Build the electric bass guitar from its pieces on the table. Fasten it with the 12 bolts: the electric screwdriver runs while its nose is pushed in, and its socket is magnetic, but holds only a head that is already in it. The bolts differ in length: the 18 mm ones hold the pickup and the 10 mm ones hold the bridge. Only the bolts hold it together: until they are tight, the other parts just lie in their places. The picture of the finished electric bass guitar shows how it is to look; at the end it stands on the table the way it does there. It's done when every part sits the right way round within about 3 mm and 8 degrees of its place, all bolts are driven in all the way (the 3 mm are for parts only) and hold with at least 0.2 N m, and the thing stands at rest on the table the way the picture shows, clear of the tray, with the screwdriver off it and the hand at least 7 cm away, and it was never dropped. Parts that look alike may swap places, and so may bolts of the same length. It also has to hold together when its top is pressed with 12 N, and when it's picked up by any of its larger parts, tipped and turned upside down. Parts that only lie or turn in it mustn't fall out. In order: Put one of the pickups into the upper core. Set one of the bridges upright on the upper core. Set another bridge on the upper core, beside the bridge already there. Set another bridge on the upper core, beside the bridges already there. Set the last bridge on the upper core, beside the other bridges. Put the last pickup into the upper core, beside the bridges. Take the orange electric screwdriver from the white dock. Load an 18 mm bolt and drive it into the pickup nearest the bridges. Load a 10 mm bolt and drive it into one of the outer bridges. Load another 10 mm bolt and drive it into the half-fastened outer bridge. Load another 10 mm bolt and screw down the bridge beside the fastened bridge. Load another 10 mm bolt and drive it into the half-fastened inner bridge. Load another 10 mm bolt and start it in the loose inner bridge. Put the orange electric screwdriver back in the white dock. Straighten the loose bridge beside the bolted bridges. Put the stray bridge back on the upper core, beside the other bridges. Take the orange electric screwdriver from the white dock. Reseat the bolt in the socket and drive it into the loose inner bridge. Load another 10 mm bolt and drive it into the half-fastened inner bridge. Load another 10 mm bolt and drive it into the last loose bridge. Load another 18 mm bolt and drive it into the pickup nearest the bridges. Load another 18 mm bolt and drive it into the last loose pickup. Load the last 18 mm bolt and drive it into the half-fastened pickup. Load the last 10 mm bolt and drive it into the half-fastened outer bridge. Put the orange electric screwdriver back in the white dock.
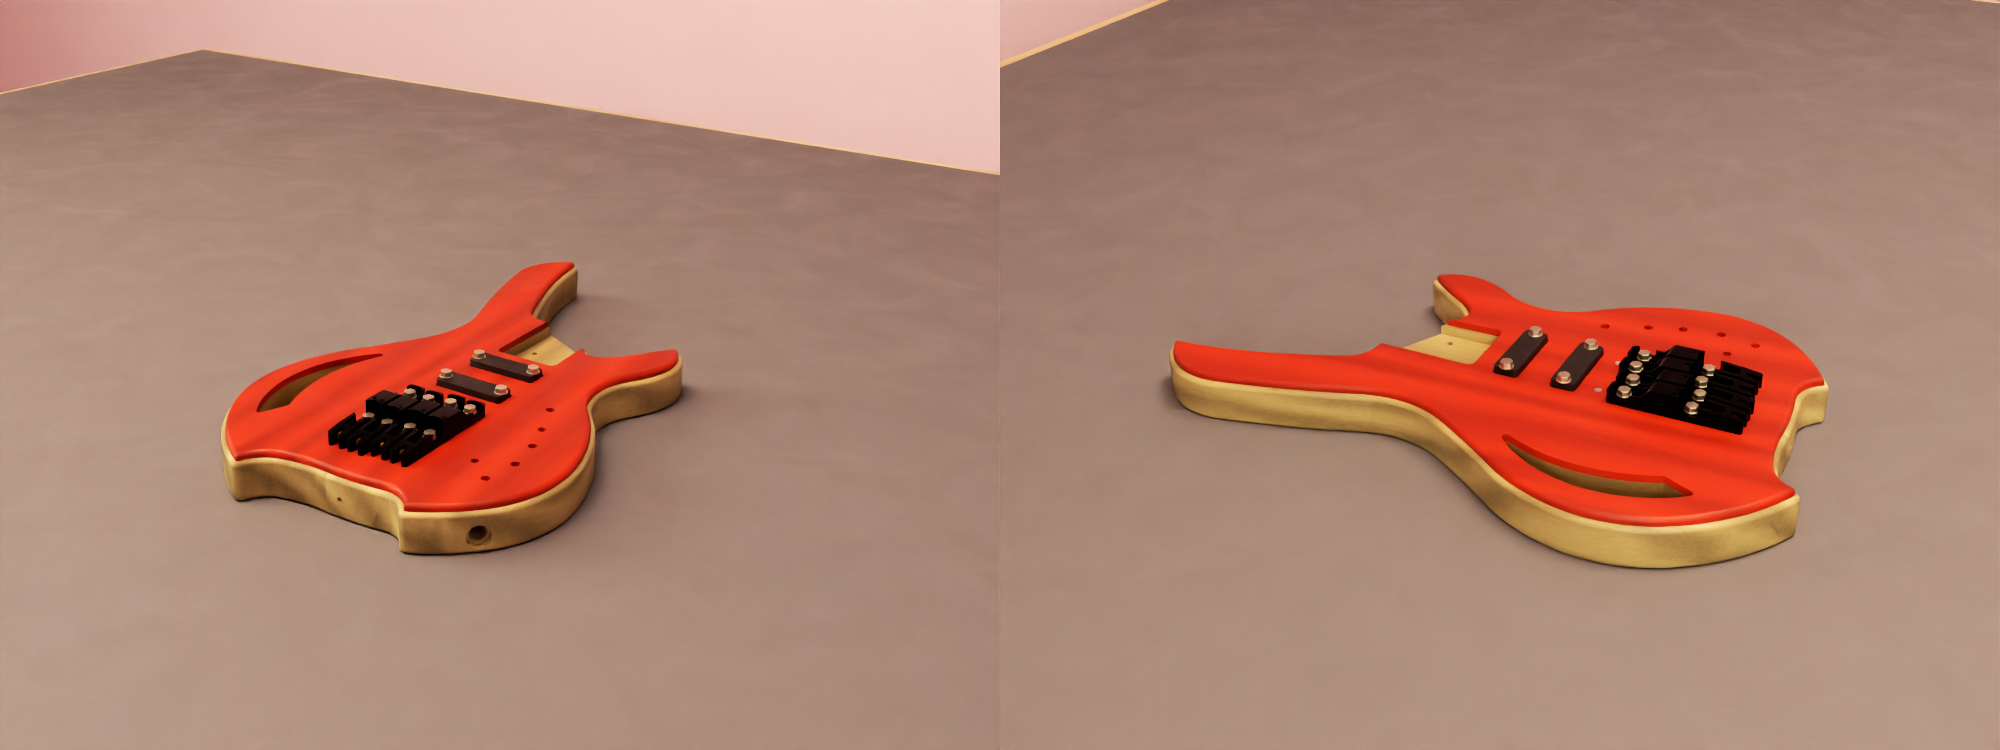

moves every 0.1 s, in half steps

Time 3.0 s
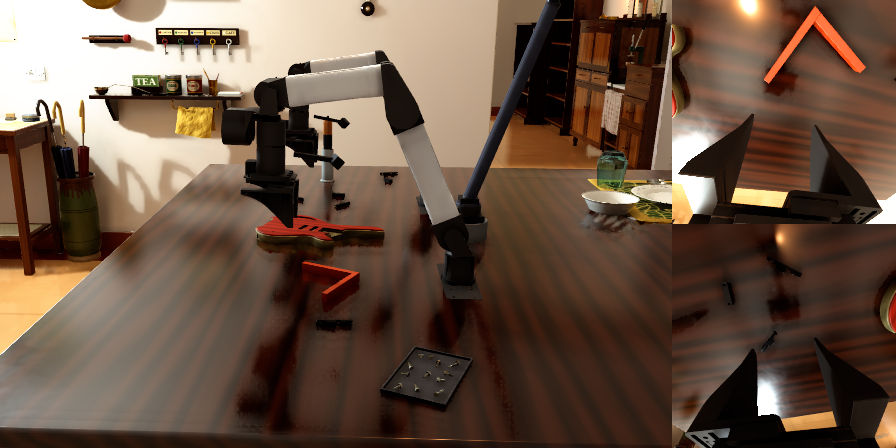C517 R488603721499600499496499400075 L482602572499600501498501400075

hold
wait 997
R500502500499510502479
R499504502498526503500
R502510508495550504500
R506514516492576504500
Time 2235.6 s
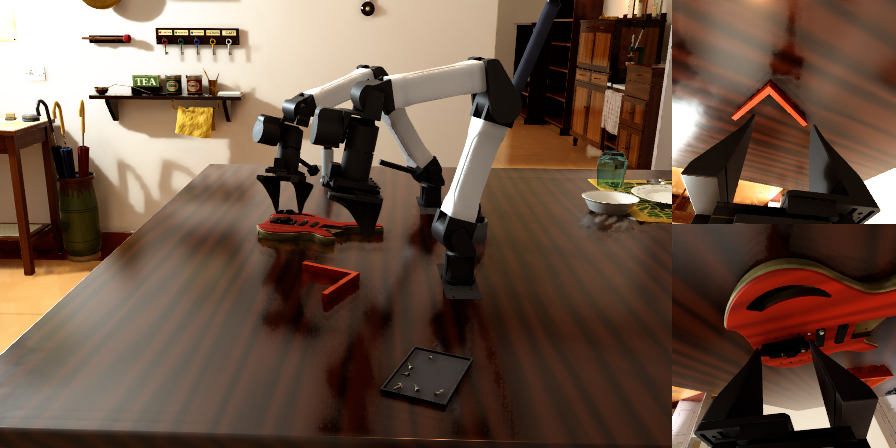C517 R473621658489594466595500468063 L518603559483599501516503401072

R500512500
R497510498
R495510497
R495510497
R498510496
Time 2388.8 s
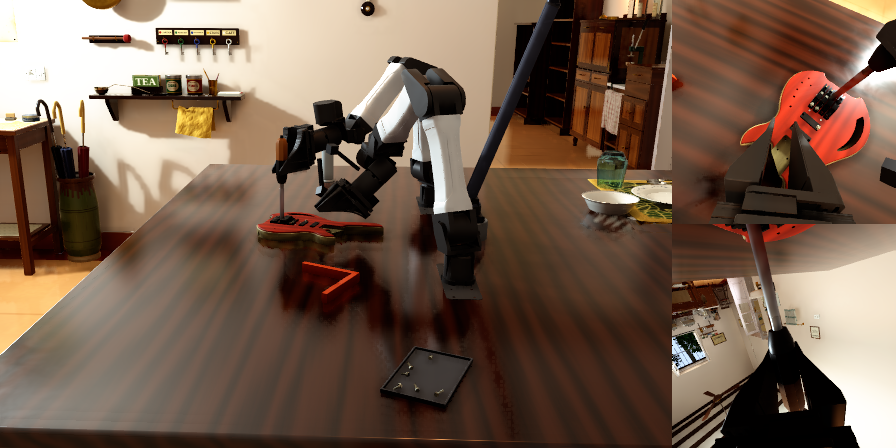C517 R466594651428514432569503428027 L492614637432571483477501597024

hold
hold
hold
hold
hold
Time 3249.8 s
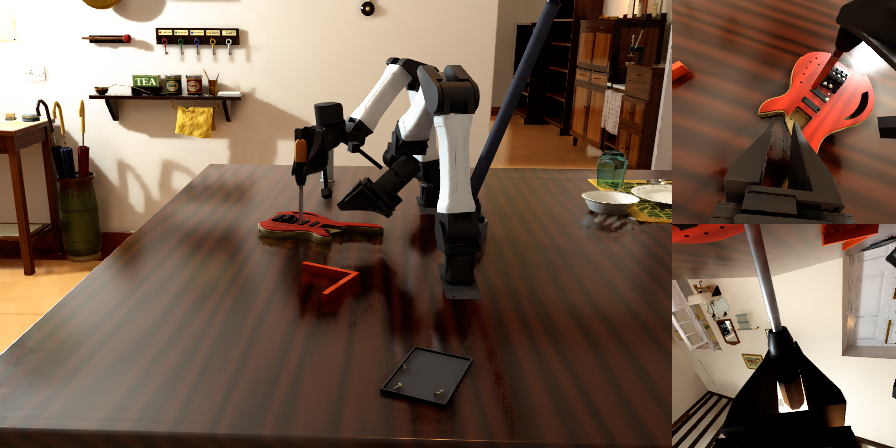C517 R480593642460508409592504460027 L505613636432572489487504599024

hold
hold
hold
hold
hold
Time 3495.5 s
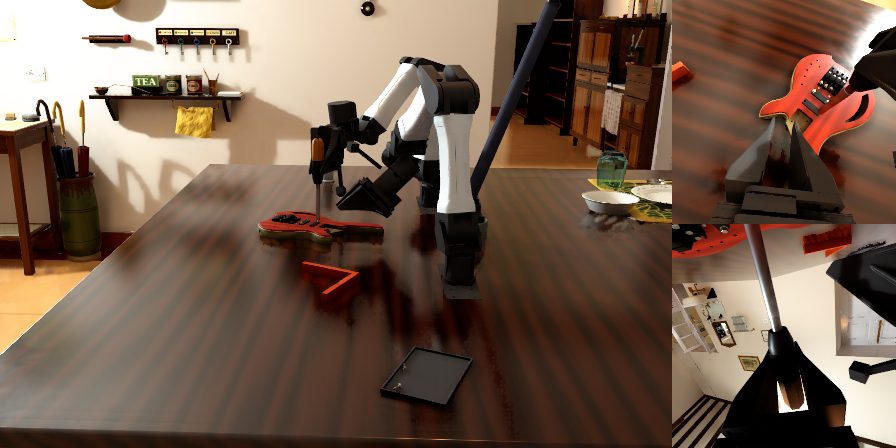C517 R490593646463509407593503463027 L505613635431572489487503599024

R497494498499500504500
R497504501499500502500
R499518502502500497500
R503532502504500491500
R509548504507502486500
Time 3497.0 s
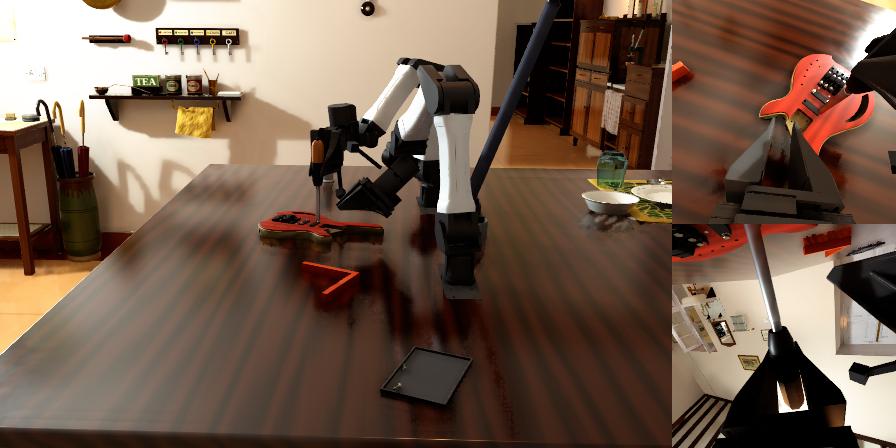C517 R490595646464508407593502464027 L505613635431572489487503599024

hold
R514562507
hold
hold
hold
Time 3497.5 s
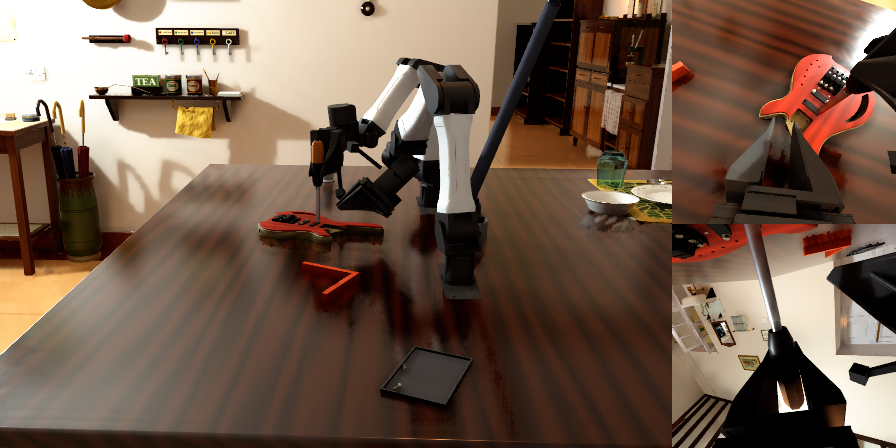C517 R490595646464509407593502464027 L505613635431572489487503599024

hold
R516562509
hold
R516562509
hold
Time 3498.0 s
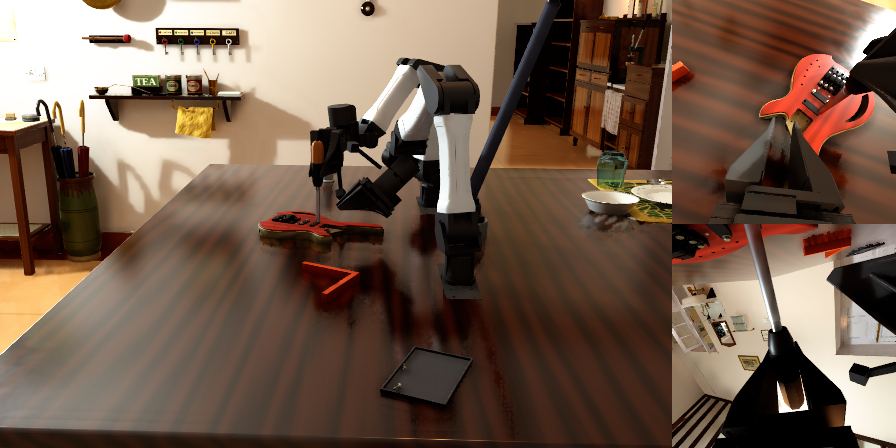C517 R490595646464509407593502464027 L505613635431572489487503599024

R518562510
hold
hold
R516562509
R516564509
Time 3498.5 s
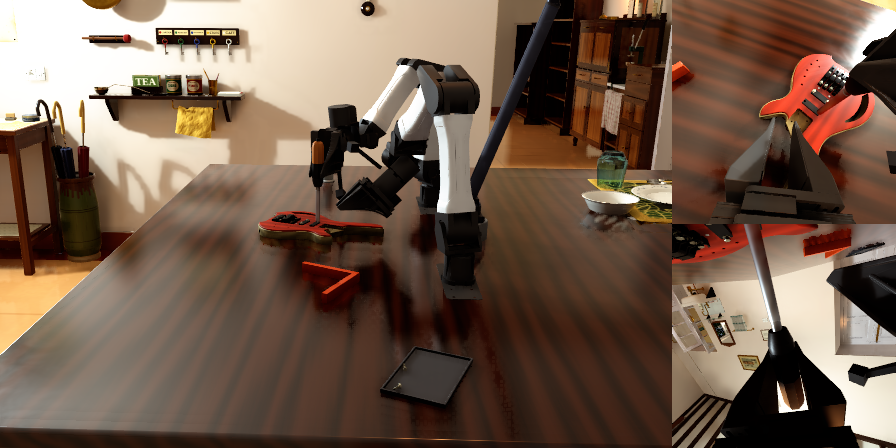C517 R490596646464508407593502464027 L505613635431572489487503599024

hold
hold
hold
hold
hold
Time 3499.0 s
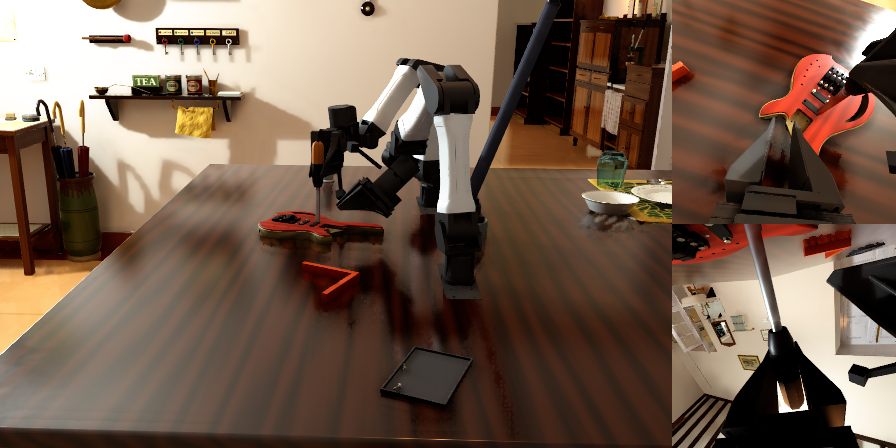C517 R490596646464508407593502464027 L505613635431572489487503599024

hold
R516564509
hold
hold
R516564509
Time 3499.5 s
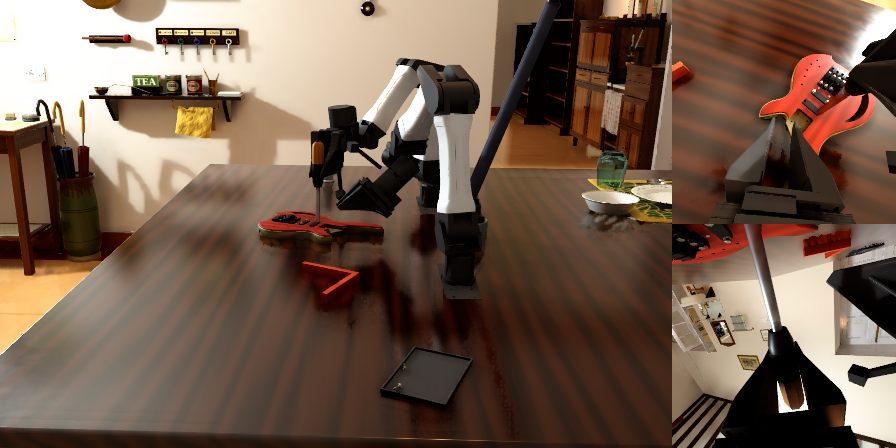C517 R490596646464508407593503464027 L505613635431572489487503599024

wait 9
R516562509
R513554509513502477500
R510542507511502481500
R507522505508502488500
R503504502503502495500
R500492500503502499500
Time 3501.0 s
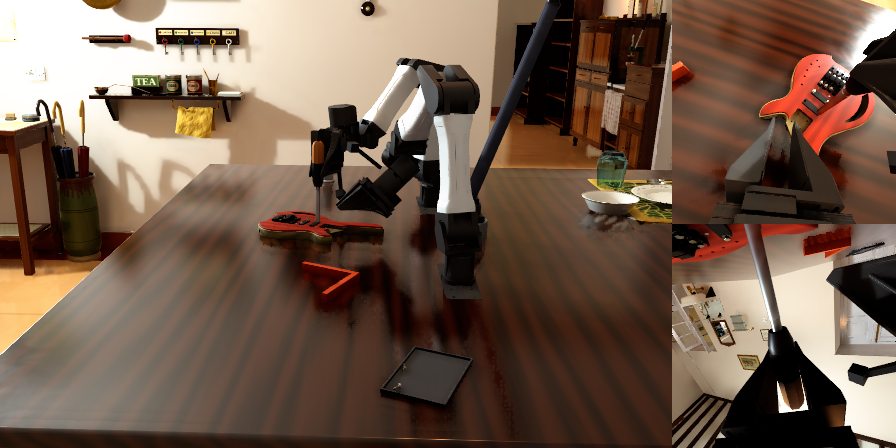C517 R490595646464508407593503464027 L505613635431572489487503599024

R497488501502502501500
R496490499502500501500
hold
hold
hold
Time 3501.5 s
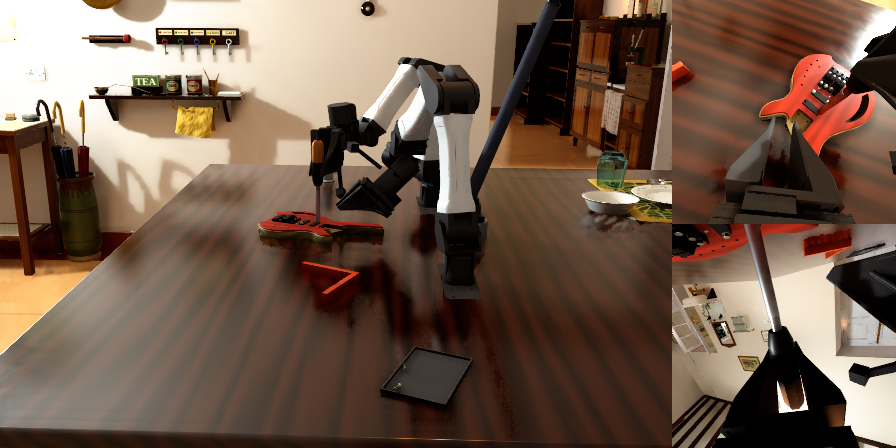C517 R490594646463509407593503463027 L505613635431572489487503599024

hold
hold
hold
hold
hold
hold
hold
hold
hold
hold
hold
hold
hold
hold
hold
hold
hold
hold
hold
hold
hold
hold
hold
hold
hold
hold
hold
hold
hold
hold
hold
hold
hold
hold
hold
hold
hold
hold
R500492500498500503500
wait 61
R497488498498500506500
R497482498497500508500
R495472497494500513500
R493462495493498517500
R493458495492498519500
R493454495492496519500
R496456495493494517500
R499454494493490517500
R500452493493488517500
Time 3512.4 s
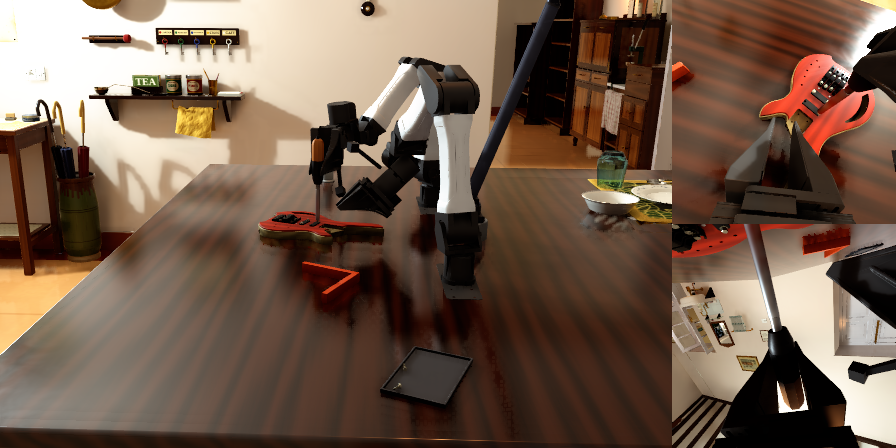C517 R490592646464507407593505465027 L505613635431572489487503599024

R499456494494488515500
R499462494
R498468496496494512500
hold
hold
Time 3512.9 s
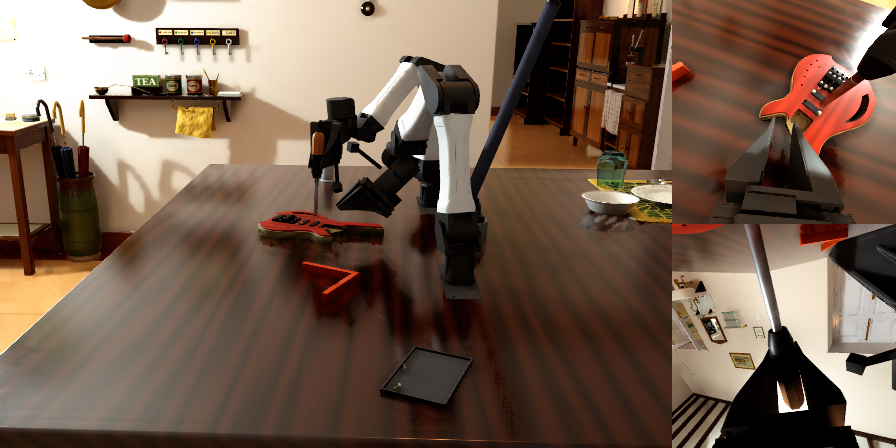C517 R490589646467505406594507468027 L505613635431572489487503599024

hold
hold
hold
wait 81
L498498499503498502490
L501498481508484498500
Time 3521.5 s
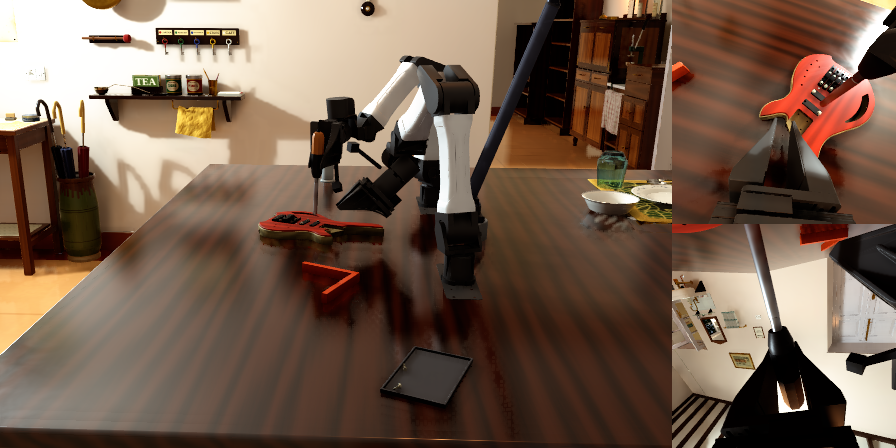C517 R490589646467505406594507468027 L505613635431572488486503599014

L504500456518466495500
L504504420527440492500
L505510387536416491500
L508514362541400490500
L513516351545390492500
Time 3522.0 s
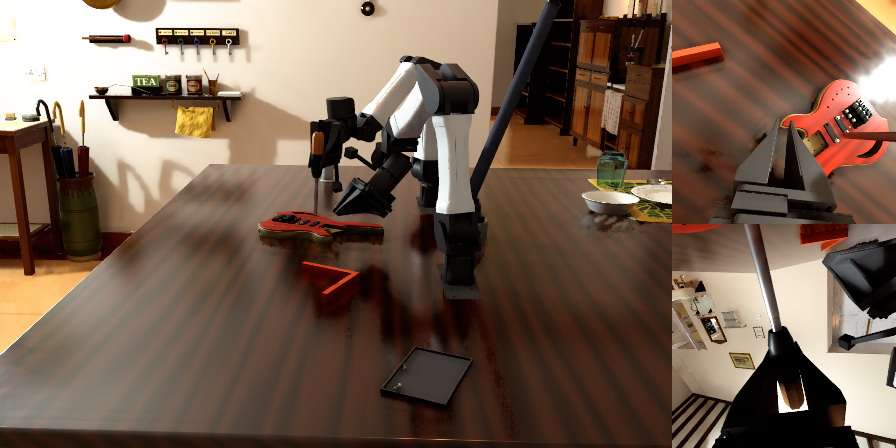C517 R490589646467505406594507468027 L503613620440576477452488587014

L514514349545386495500
L512516353544384496500
L513514355543384501500
L514516357542386502500
L520516358541386504500
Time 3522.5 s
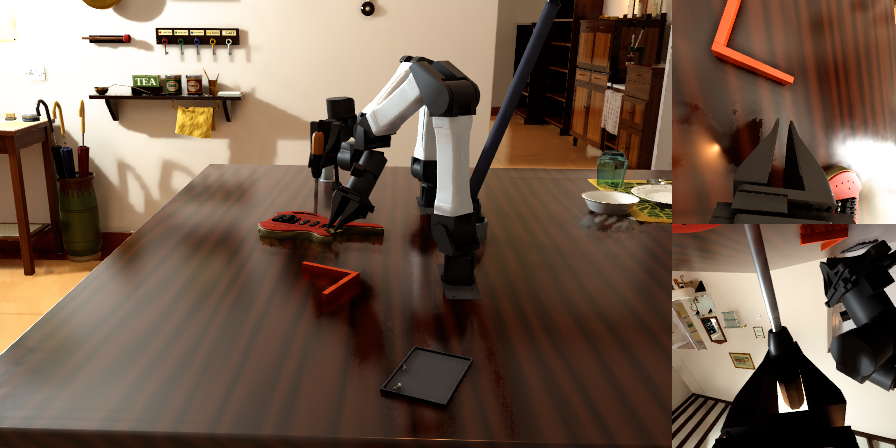C517 R490589646467505406594507468027 L502614595459583463412473538014

L523516358539388507500
L524516363539388510500
L522516367538388512500
L521516371536388515500
L520514373535388517500
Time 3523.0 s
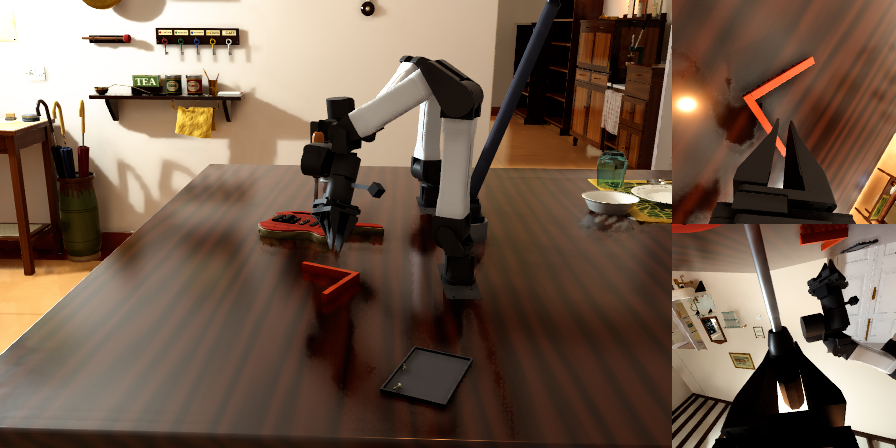C517 R490589646467505406594507468027 L505616564483590460415466459014

L522516374532388517500
L522518377531388519500
L525516379529388518500
L529516381527388517500
L532514384526386518500
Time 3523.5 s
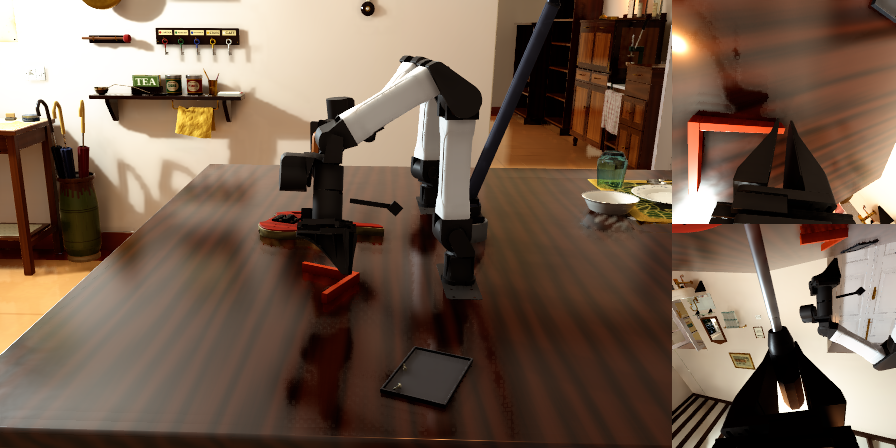C517 R490589646467505406594507468027 L510618537500595468468470410014

L534512385524384519500
L535510386524384519500
L534510387522382518500
L535508390522382518500
L534508392520380516500
